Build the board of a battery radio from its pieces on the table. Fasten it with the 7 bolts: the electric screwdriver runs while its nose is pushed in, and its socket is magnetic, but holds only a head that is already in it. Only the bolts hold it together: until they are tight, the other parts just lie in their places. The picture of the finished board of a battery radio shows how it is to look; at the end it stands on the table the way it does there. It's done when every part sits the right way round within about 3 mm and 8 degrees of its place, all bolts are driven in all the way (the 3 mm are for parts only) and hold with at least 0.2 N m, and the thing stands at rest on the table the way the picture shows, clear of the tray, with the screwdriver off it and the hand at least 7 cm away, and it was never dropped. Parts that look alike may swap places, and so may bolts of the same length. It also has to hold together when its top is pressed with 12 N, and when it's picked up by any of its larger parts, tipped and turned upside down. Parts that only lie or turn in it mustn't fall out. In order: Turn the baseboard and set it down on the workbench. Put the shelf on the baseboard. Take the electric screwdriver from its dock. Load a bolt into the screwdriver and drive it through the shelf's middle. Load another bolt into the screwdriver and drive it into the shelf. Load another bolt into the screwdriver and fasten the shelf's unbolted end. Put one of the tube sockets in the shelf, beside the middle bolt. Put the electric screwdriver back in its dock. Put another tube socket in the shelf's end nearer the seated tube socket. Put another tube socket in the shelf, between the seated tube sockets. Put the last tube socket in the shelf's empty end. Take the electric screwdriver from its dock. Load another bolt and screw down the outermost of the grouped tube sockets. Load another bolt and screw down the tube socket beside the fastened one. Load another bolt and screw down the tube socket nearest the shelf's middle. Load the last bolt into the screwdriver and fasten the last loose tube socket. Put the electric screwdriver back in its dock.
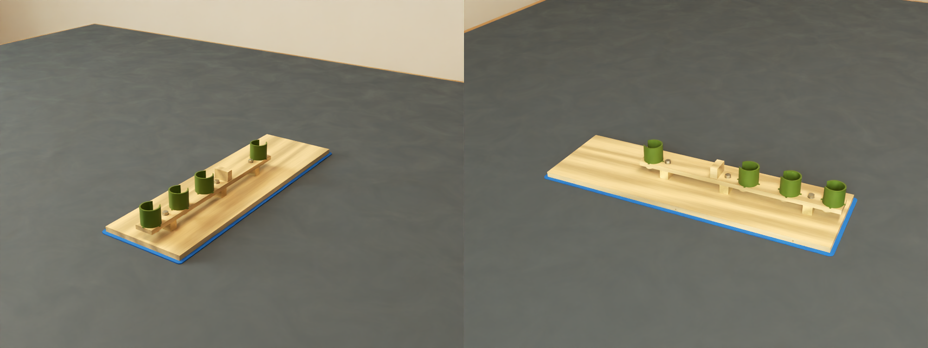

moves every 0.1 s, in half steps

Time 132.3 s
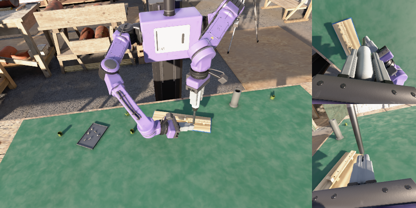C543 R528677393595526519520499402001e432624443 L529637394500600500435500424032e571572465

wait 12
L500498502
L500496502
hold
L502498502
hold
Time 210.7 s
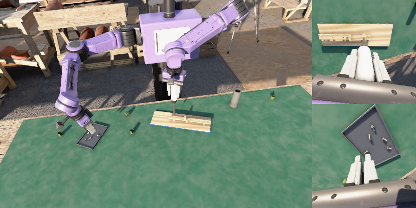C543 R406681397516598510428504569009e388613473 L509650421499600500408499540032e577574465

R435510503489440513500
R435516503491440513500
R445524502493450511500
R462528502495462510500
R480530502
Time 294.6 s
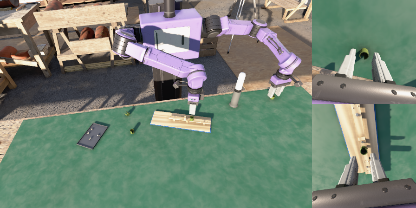C543 R531674416500600500523500597029e456594444 L653690454500600501403500476038e643626536

L498520500
L498512500
L500506500
hold
hold
hold
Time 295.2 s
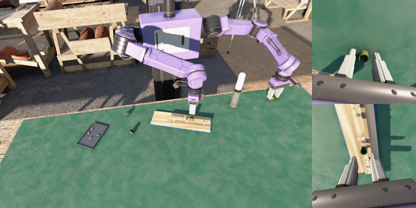C543 R531674416500600500523500597029e456594444 L653693454500600500403500475038e643626536

L500500500500500500477
hold
hold
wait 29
R496500500 L500496500
R490500501500502500500 L500490500
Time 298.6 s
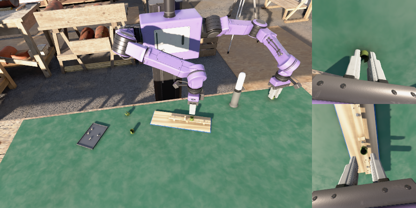C543 R531674416500600500523500597029e456594444 L653693454500600500403500475020e643626536

R475500505500504500509e474500499 L498476500
R455500509500508500500 L498458500
R432498511500512500500 L492444495500498500500
R408498514500516500500 L483434486500494500500
R389498518502518500500e400478515 L471434473500488500500
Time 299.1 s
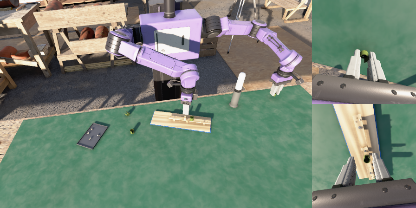C543 R523674417500600499528501596038e447591444 L653687454500600500403499475020e643627536

R377498521502520500500 L458442457500480500500
R371500522502522500500 L440454441500474500500
R369498522502524500500e383486538 L424464423500466500500
R369498524502524500500 L411474412500460500500
R369498524502524502500 L406480403500456500500
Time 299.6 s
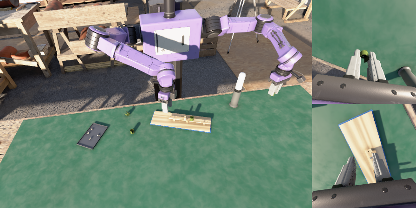C543 R497673421501600500543500590038e424588450 L641676442500600500410500457020e644614525

R367500524502522502500e387502558 L402484403500454500500
R367502522500522502500 L398486405498454500500
R367502522500522502500 L393488410498454500500
R365502522500524502500e390528585 L388490418498454500500
R371500522502524500500 L383492427498454502500
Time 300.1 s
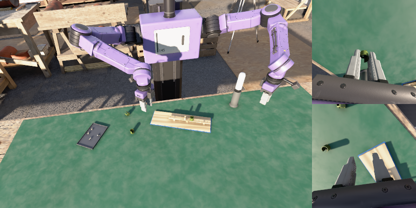C543 R471674426500600499556500583038e402589464 L620673424501600501428501431020e637596501

R379500521502522500500 L378494439498452502500
R393500519502518502500 L375496448498452502500e442464419
R412502517502514502500 L372500458498452500500
R430502513502512502500 L369504466500454500500
R451502509 L366506478500454500500
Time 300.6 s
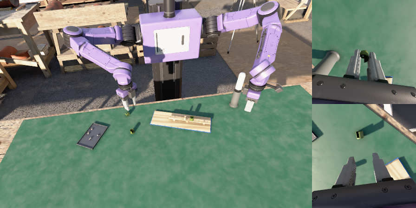C543 R450674430501600500566500575038e387597480 L595673413501600500453500411020e625587485

R467500505 L363508487500454502500e428472440
R484500502500502502500 L360508495498454502500
L363508499498454502500
L367510500500456500500e419480451
L381514499500460500500
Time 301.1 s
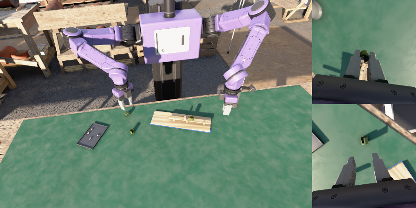C543 R446674430500600500568500574038e384600483 L568675411501600500483500401020e610581473

L398522499500466500500
L420530499500474502500
L444538500500482502500
L466542498
L482542498
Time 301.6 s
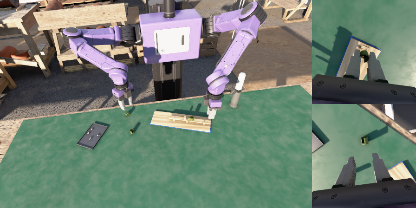C543 R446674430500600500568500574038e384600483 L552680411500600500501500400020e598582466

L494536499498498500500
L498526500
L500516500
L500508500500500500500
hold
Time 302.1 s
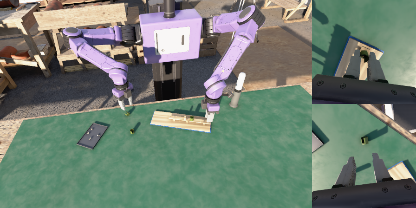C543 R446674430500600500568500574038e384600483 L551686411500600500502500400020e596584464

hold
hold
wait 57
R500504500
R500508502
R500520504 L500502500
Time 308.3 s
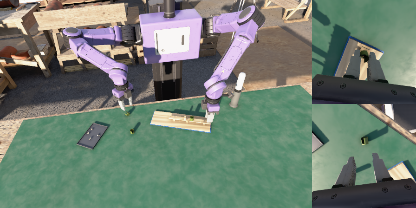C543 R446675430500600500568500574038e384600483 L551686411500600500502500400020e596584464

R499530508 L502504500
R499544510500502500500 L502508500
R497556512 L502510500
R497562510 L500510500
R497562510 L500510502
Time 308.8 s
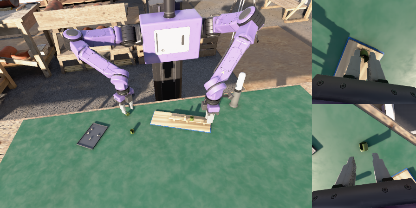C543 R446684432499600500568500573038e385601482 L551687411500600500502500400020e596585464

R499554506e501518492 L500508502
R499548506
R500540502
R500532500
R500526500 L500502500
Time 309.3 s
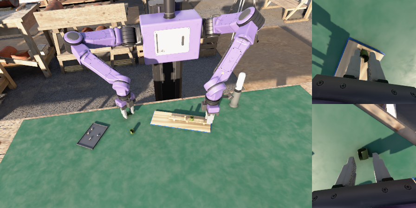C543 R445693433500600500569500573038e385604480 L551688411500600500502500400020e596586464

R500518500
hold
hold
hold
R500500500498500500477
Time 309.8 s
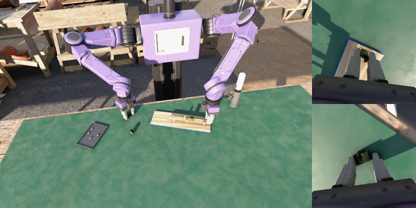C543 R445695433500600500569500573036e386604479 L551688411500600500502500400020e596586464

hold
hold
hold
R502500500500500500495
hold
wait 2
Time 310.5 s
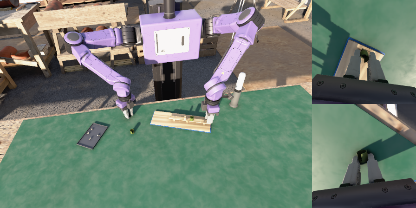C543 R446695433500600499568501573020e386604479 L551688411500600500502500400020e596586464

hold
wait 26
L500502500500500500514
R500496500 L500502500500500500510
R500488500
R500474500
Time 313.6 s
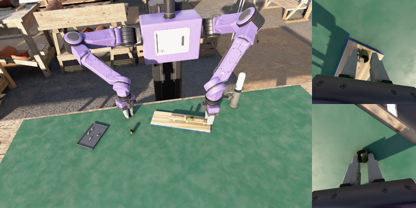C543 R446694433500600499568501573020e386604479 L551688411500600500502500400030e596586464

R502458498502502498500
R510444497503508494500
R523438494505516490500
R543440493508530485500
R564446489512544477500
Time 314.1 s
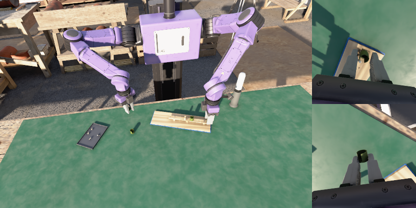C543 R450683432505600502575495566020e385602481 L551688411500600500502500400030e596586464

R588456485520560468500e522476466 L500496500
R609466479528574461500 L500492500e506496501
R625476477539586456500 L500482502
R638480473547594455500 L500470502
R644480471557596454500 L498450502500502502500
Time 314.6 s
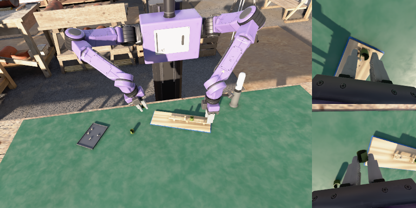C543 R472677428535593514592464514020e392597472 L551685411500600500502500400030e597585464

R648480472563594456500e551510435 L494434501500504504508
R646480471573590458500 L485418506497508508500
R646478471579586460500 L475406511497512514500
R644478469586580463500 L462396516494520519500
R642478467592574466500e563554438 L450390521493526525500e544476541
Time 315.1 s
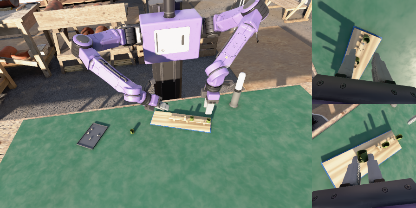C543 R501673422568569525567455441020e403600458 L547668413492600497495497400038e601578470

R636480468592564468500 L443392524491530529500
R624482471590556471500 L439400524489532529500
R607484475581544474500 L442420520489528527500
R589486479571534479500 L446444516489524523500
R566490485552522485500 L455476511492518517500
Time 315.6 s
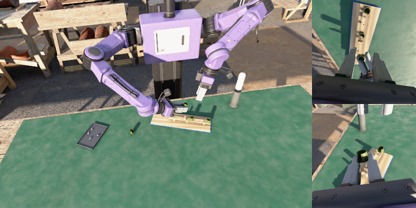C543 R523669417587539530536491407020e416611448 L536651417474596493477487404038e608575476

R545494491537514490500 L461506504493512513500
R527496495521508494500 L472528501
L478538498498504504500
R504498498504502498500 L486534497
R500500500 L490526499
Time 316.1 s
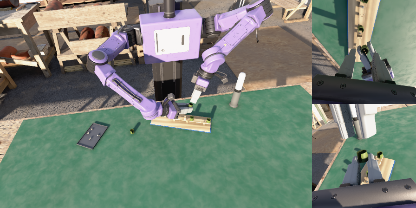C543 R528668416590532531532502405020e420615446 L530656417469595492473484405038e608578474

L496516500
hold
hold
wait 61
L498500500
L498502500
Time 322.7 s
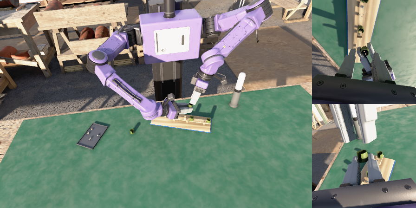C543 R528668416590531531532502405020e420615446 L530658417469595492473483405038e607578473

L494508497
L492514497502500500500
L490520497
L490522497e496516485
L490524497
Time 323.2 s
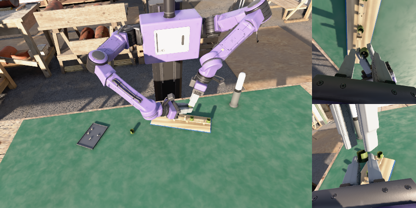C543 R528668416590531531532502405020e420615446 L528661416469595493473484405038e606580472

L492522497
L494518499
L496512500
L496508500
hold
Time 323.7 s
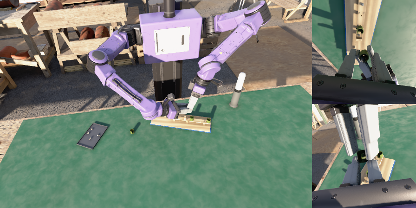C543 R528668416590531531532502405020e420615446 L527664416469595493473484405038e605582470

hold
hold
L500500500500500500478
hold
hold
hold
hold
L500500500500500500495
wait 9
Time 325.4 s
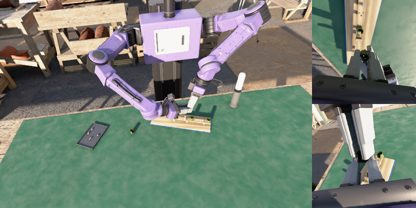C543 R528668416590531531532502405020e420615446 L527664416469595493473484405019e605582470

R500500500500500500514
R500500500500500500509
hold
hold
hold
R496498500 L502496500
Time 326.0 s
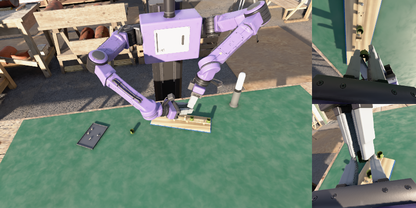C543 R528668416590531531532502405029e420615446 L527664416469595493473484405019e605582470

R488496497 L502494500
R475492493498500500500 L506488501
R461488488494498501509e475496511 L508484503
R447488484482494502500 L514488501501498494500
R435488483467488505500 L520496500503498488500
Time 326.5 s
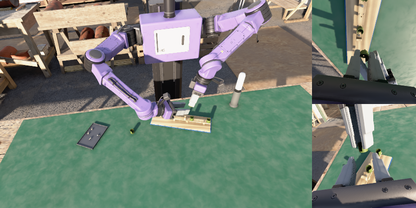C543 R523667414589533530532500405038e417614448 L528662416470595493473484405019e606581471

R423494484445478508500 L529514495506496481500
R413500483426468512500 L537532492507496475500
R405506484408454516500 L543550491507494469500
R401510483397442521500 L545564491508494467500
R397514483393430523500e467462529 L541568492507494469500
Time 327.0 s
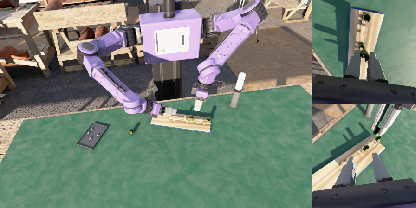C543 R504667411577558527557455431038e409607453 L536670415488599497475494403019e600580468

R395514483395422525500 L535570494507494473500
R395514483400414528500 L525564497504496480500
R395512483408408530500 L516558498501498486500
R395510483416402533500e480482520 L510548499
R395510481422396536500 L504538498
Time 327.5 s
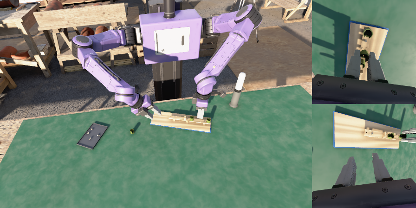C543 R483670408550585517585448512038e403601458 L541682414500600500476500403019e593583464

R393510481429392539500 L502528500
R393510481439388542500 L500518500500500500500
R397508481449390543500e489494511 L500510500
R403506484459396542500 Le504508498
R417504485470410539500
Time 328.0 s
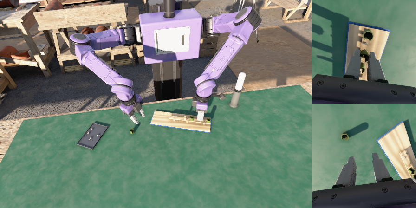C543 R463672404516599505557486581038e400599461 L541685414500600500476500403019e592585462

R431502489480426534500
R451500491487444527500
R466500494492462517500
hold
R492500499499490506500
